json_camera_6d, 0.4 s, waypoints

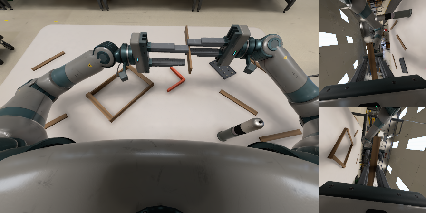R 105 -209 410, -100 -3 2, -1 -42 -91, 24. L 79 -172 396, 100 2 -1, 0 42 91, 44. Base. Camera 568, 0 -42 -91
{"right": {"position": [0.105, -0.209, 0.410], "rotation": [-0.035, 0.907, -0.419, -0.008, -0.420, -0.908], "gripper": 0.024}, "left": {"position": [0.079, -0.172, 0.396], "rotation": [-0.026, 0.908, -0.418, -0.001, 0.418, 0.908], "gripper": 0.044}, "base": [0.000, 0.000, 0.000]}

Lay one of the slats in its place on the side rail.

{"right": {"position": [0.104, -0.209, 0.410], "rotation": [-0.035, 0.907, -0.419, -0.009, -0.419, -0.908], "gripper": 0.022}, "left": {"position": [0.017, -0.173, 0.396], "rotation": [-0.027, 0.908, -0.418, 0.000, 0.418, 0.909], "gripper": 0.044}, "base": [0.000, 0.000, 0.000]}
